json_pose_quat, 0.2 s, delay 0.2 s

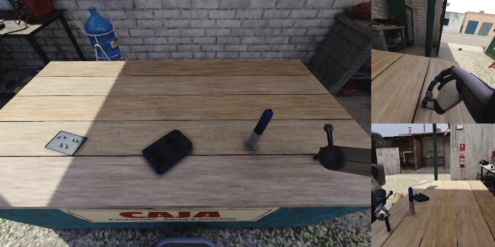R 433 -538 84, 64 -18 -75, -27 -96 0, 8, tips 15 24 91, 15 53 91, 6 37 57, -8 35 51. Base. Head 0 50. Camera 127 -3 606, 64 0 -77, 0 -100 0
{"arm": {"position": [0.433, -0.538, 0.084], "rotation": [0.051, 0.926, -0.127, 0.351], "gripper": 0.008, "thumb": [0.015, 0.024, 0.091], "index": [0.015, 0.053, 0.091], "middle": [0.006, 0.037, 0.057], "ring": [-0.008, 0.035, 0.051]}, "base": [0.000, 0.000, 0.000], "head": [-0.001, 0.871]}

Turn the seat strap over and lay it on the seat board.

{"arm": {"position": [0.419, -0.531, 0.080], "rotation": [0.060, 0.894, -0.123, 0.426], "gripper": 0.005, "thumb": [0.015, 0.025, 0.090], "index": [0.016, 0.050, 0.090]}}
